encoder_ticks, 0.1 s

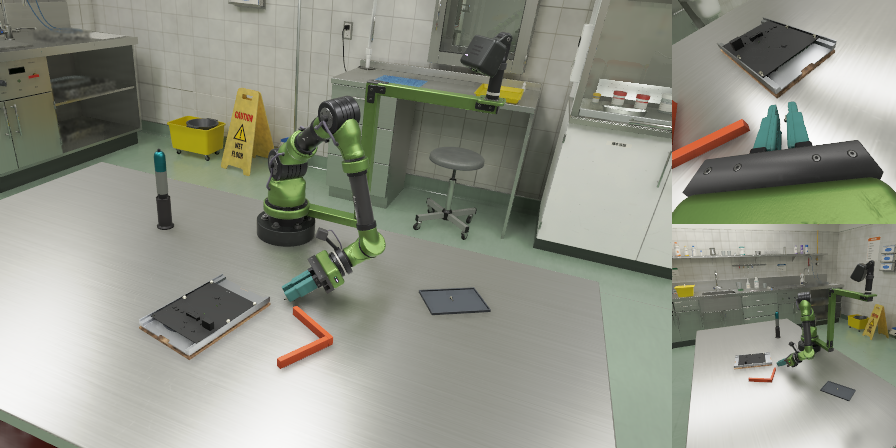R joints -53 46 9 119 -93 88 -39, 296 163 21, 58 -66 -47, -75 -66 0, 14. Camera 1200 601 703, -84 -31 -44, -38 92 7
1445,2568,2155,3400,986,3044,1605,14

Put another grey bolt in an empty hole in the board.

1445,2577,2155,3398,984,3040,1613,14
